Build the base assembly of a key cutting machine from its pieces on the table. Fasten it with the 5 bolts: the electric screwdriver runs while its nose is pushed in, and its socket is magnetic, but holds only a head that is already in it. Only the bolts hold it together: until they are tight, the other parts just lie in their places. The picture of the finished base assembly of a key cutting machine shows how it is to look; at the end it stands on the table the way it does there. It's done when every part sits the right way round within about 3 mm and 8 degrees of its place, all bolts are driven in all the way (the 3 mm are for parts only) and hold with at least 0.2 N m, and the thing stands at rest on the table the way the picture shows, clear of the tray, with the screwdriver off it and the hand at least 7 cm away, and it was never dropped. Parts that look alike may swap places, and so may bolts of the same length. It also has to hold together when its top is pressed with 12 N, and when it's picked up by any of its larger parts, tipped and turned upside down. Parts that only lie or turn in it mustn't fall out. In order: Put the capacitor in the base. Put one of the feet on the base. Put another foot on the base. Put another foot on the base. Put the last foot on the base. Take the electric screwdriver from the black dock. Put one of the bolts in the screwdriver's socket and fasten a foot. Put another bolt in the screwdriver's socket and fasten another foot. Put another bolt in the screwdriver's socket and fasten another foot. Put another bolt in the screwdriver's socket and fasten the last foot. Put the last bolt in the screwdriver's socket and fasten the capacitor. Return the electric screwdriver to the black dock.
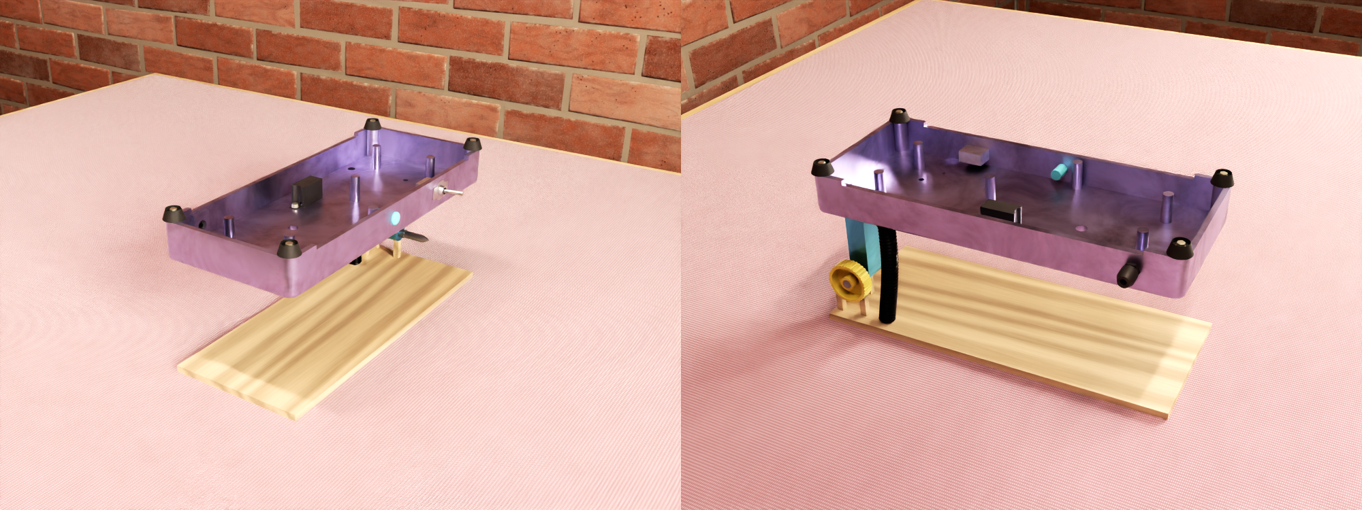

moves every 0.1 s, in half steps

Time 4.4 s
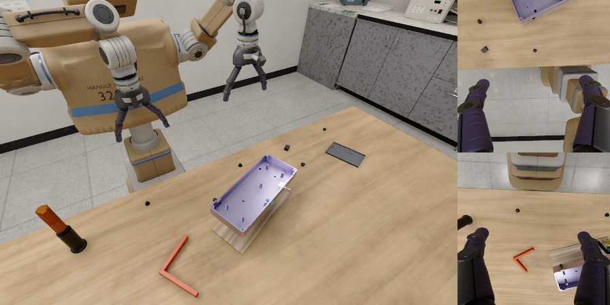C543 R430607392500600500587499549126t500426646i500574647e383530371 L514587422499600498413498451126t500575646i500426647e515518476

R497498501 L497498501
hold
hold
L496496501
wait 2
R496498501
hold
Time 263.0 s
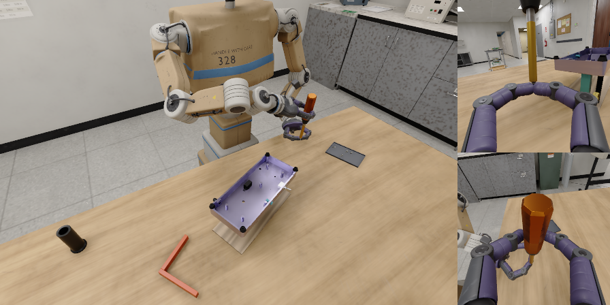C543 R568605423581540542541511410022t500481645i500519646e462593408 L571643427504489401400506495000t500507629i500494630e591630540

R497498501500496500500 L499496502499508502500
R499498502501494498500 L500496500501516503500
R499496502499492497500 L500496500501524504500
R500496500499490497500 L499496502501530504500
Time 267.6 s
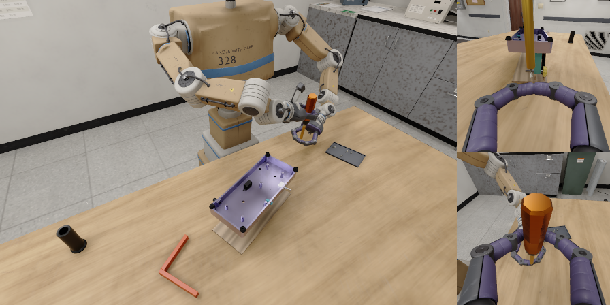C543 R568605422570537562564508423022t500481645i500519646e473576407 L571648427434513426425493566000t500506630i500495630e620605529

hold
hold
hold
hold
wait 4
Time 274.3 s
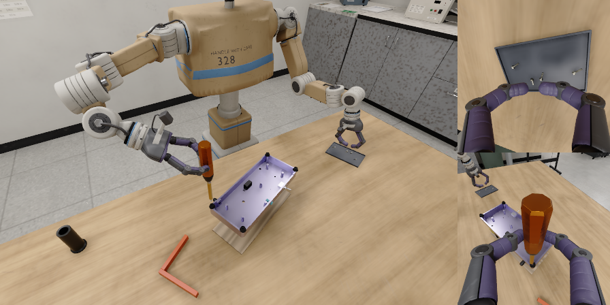C543 R487597350587550498499498400022t500481645i500519646e410563404 L633666440514598488439518577013t500515630i500486631e588622506

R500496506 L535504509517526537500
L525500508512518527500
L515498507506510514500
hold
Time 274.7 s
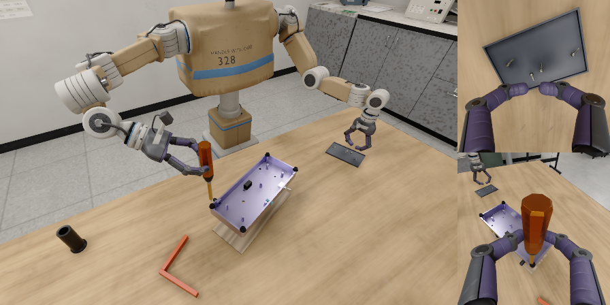C543 R487598350587550498499498400022t500481645i500519646e410563405 L638668441492600497450498586013t500515630i500486631e596610496

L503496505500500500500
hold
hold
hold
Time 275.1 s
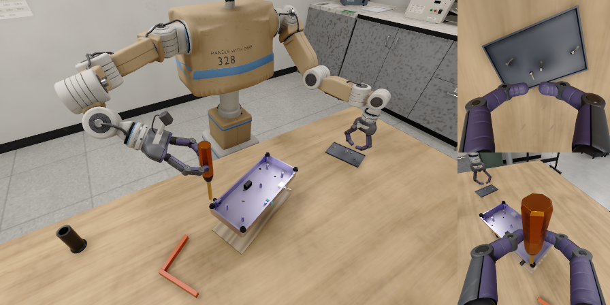C543 R487598350587550498499498400022t500481645i500519646e410563405 L638668441492600498450498586013t500515630i500486631e596610496

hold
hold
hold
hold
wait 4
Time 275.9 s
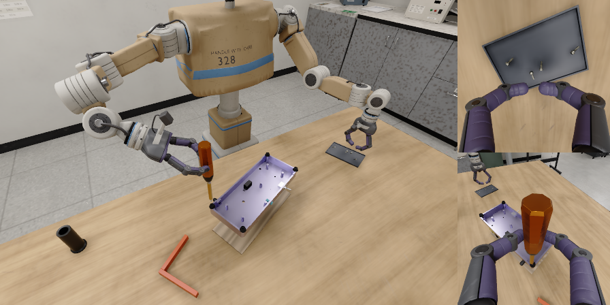C543 R487598350587550498499498400022t500481645i500519646e410563405 L638668441492600498450498586013t500515630i500486631e596610496

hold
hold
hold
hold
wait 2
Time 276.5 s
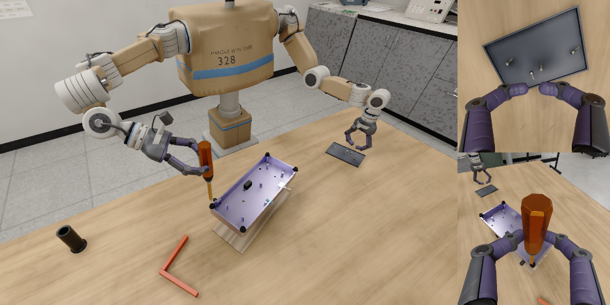C543 R487598350587550498499498400022t500481645i500519646e410563405 L638668441492600498450498586013t500515630i500486631e596610496

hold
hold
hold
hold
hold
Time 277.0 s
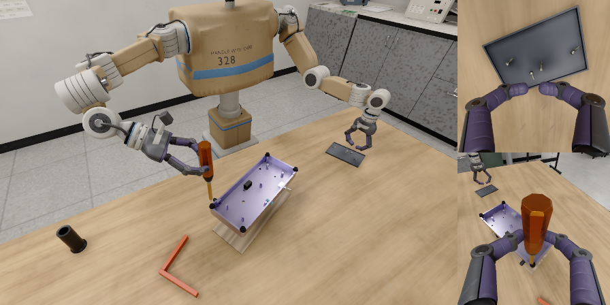C543 R487598350587550498499498400022t500481645i500519646e410563405 L638668441492600498450498586013t500515630i500486631e596610496

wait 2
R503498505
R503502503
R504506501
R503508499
